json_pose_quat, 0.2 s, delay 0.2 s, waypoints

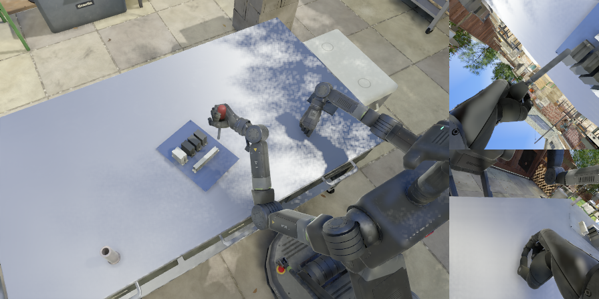R 501 -154 -5, -10 0 -100, -49 87 5, 0, tips 18 38 106, 20 51 107, 6 44 64, -10 41 58, -21 41 52. L 668 316 231, 49 87 -6, -85 49 20, 0, tips 35 -63 103, 20 -36 69, 5 -35 69, -9 -31 65, -22 -30 62. Base. Camera 28 654 1244, 41 -28 -87, -50 -86 4
{"right": {"position": [0.501, -0.154, -0.005], "rotation": [0.046, 0.252, -0.967, -0.012], "gripper": 0.000, "thumb": [0.018, 0.038, 0.106], "index": [0.020, 0.051, 0.107], "middle": [0.006, 0.044, 0.064], "ring": [-0.010, 0.041, 0.058], "little": [-0.021, 0.041, 0.052]}, "left": {"position": [0.668, 0.316, 0.231], "rotation": [0.555, -0.303, 0.662, 0.402], "gripper": 0.000, "thumb": [0.035, -0.063, 0.103], "index": [0.020, -0.036, 0.069], "middle": [0.005, -0.035, 0.069], "ring": [-0.009, -0.031, 0.065], "little": [-0.022, -0.030, 0.062]}, "base": [0.000, 0.000, 0.000]}

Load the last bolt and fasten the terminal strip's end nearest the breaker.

{"right": {"position": [0.492, -0.149, 0.015], "rotation": [0.047, 0.244, -0.968, -0.013], "thumb": [0.018, 0.041, 0.104], "index": [0.019, 0.048, 0.106], "middle": [0.006, 0.045, 0.063], "ring": [-0.011, 0.042, 0.056], "little": [-0.021, 0.041, 0.051]}, "left": {"rotation": [0.553, -0.304, 0.664, 0.401], "thumb": [0.035, -0.064, 0.102], "index": [0.020, -0.043, 0.056], "middle": [0.005, -0.046, 0.059], "ring": [-0.011, -0.041, 0.055], "little": [-0.022, -0.041, 0.047]}}
